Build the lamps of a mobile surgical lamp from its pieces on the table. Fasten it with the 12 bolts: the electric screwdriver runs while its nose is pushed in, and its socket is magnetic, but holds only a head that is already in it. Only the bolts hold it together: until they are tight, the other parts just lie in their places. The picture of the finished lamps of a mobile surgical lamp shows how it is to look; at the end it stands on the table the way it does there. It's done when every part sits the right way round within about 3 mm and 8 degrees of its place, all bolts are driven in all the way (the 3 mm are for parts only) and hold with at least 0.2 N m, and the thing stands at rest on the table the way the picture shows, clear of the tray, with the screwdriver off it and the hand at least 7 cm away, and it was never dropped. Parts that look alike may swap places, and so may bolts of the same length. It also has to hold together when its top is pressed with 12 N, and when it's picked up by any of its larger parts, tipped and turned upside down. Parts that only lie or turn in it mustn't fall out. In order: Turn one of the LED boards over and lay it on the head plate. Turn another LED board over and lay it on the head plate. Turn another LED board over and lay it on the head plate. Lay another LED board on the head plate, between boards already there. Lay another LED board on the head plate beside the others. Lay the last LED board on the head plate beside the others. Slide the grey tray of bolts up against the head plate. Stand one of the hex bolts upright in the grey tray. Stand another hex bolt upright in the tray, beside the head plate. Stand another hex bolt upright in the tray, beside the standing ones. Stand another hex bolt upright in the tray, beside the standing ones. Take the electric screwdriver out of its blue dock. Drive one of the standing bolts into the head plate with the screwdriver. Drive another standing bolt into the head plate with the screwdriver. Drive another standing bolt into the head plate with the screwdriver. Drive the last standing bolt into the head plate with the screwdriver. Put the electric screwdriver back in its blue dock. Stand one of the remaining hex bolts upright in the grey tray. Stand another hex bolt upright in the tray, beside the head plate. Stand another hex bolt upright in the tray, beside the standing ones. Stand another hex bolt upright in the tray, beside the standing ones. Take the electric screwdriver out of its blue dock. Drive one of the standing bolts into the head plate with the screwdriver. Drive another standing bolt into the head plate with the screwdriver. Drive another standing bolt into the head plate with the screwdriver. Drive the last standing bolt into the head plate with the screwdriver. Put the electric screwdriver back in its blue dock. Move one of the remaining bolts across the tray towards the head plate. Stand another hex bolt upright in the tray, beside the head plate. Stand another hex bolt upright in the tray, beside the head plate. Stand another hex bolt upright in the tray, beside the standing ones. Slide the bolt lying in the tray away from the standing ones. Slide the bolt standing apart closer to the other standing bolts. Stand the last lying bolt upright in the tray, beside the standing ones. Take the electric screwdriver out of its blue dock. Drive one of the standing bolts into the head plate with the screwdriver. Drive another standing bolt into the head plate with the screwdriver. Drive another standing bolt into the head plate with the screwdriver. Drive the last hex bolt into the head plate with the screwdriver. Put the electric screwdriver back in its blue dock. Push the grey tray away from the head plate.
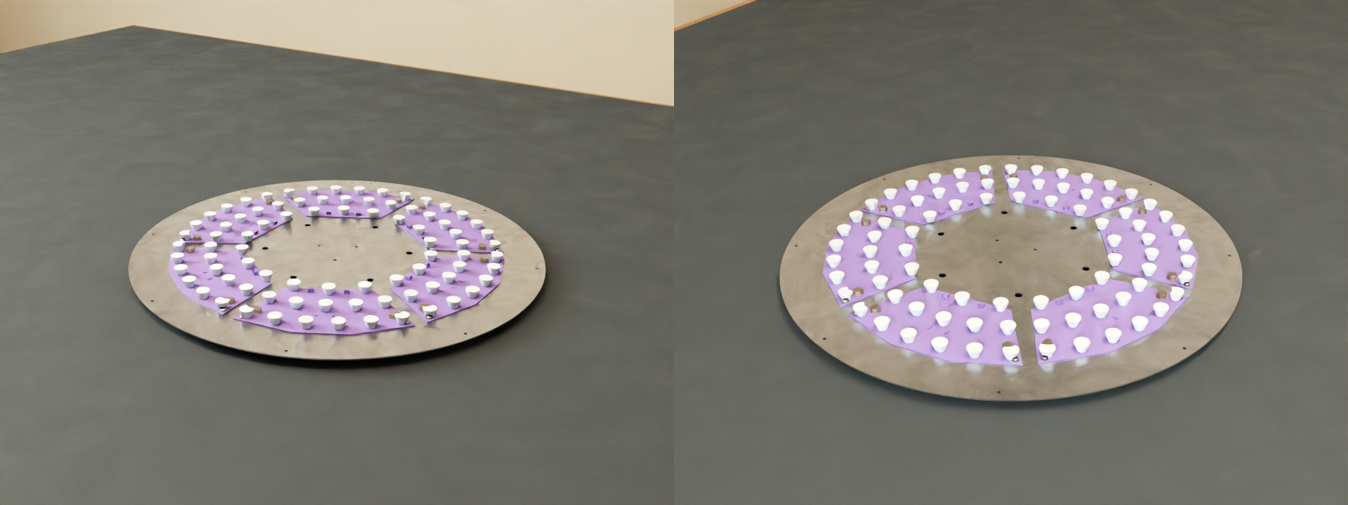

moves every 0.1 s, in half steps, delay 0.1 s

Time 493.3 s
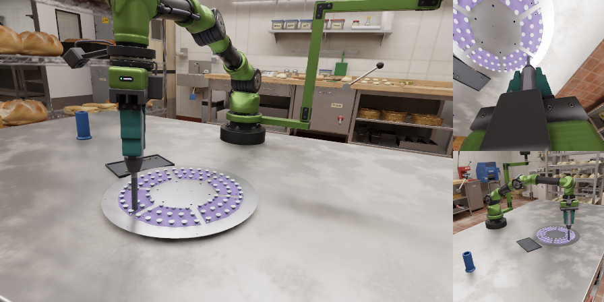C518 R461536357498600496514497401030e486477433

R500508500
hold
hold
R501510502
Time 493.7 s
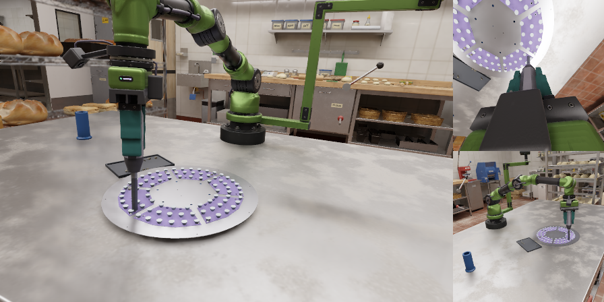C518 R461536357498600497513497401030e486478433

hold
hold
hold
hold
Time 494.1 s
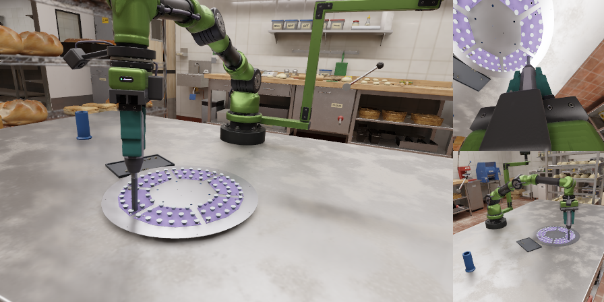C518 R461536357498600496513497401030e486477434

hold
R500510500
hold
hold
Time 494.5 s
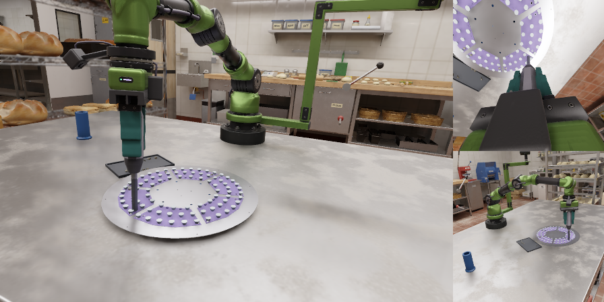C518 R461536357498600497513497401030e486478433

hold
hold
hold
hold
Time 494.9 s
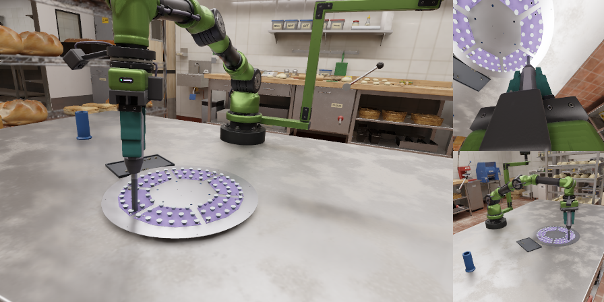C518 R461536357498600497513497401030e486478433

hold
R498510501
hold
hold
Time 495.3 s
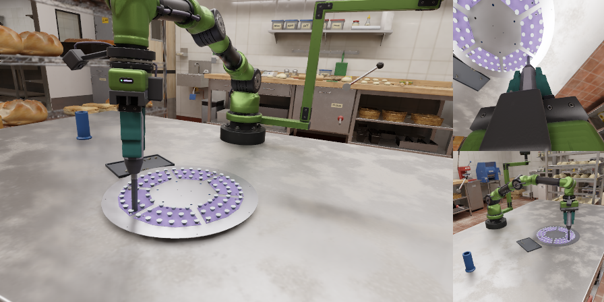C518 R461536357498600497515497401030e486478433

hold
hold
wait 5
R501504502
R500480500
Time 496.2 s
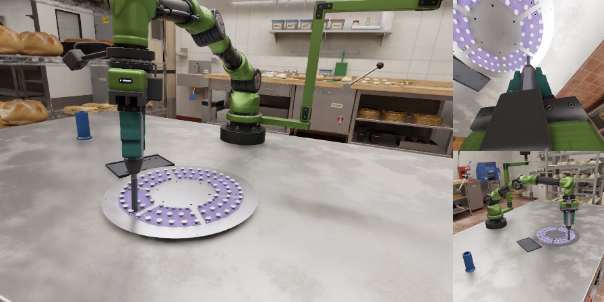C518 R461536357498600496514497401030e486478433

R500458500
R500460500
hold
hold
